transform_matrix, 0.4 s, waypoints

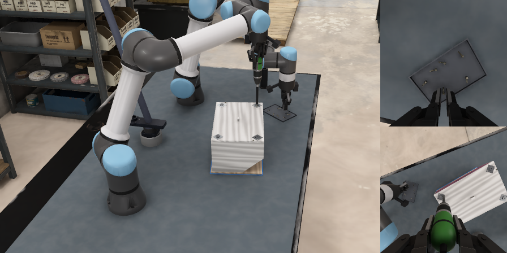R 462 127 372, 0 1 -100, -34 -94 -1, 35. L 563 361 52, -1 5 -100, -34 94 5, 10. Camera 736 -1582 1143, -28 80 -53, 95 29 -6
right matrix: 0.940 -0.342 0.001 0.462 -0.342 -0.940 0.006 0.127 -0.001 -0.006 -1.000 0.372; gripper: 0.035
left matrix: -0.940 -0.340 -0.009 0.563 -0.340 0.939 0.045 0.361 -0.007 0.046 -0.999 0.052; gripper: 0.010

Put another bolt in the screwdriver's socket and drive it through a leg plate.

right matrix: 0.940 -0.342 0.001 0.463 -0.342 -0.940 0.006 0.127 -0.001 -0.006 -1.000 0.367; gripper: 0.025
